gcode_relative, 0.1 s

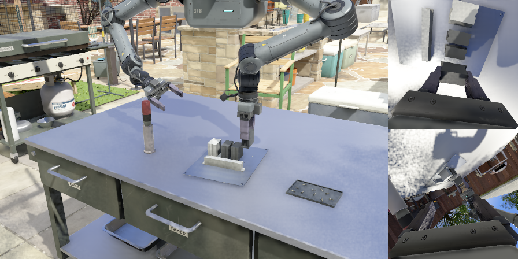R 221 -137 175, 24 92 -32, -85 36 39, 91. L 290 223 112, 0 0 -100, -100 -5 0, 55. Base. Camera 1455 645 601, -82 -45 -36, -47 88 -3

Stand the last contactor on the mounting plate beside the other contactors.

T2 G91 G1 X0.3 Y-0.4 Z-4.1 A0.0 B0.0 C0.0 S40.2
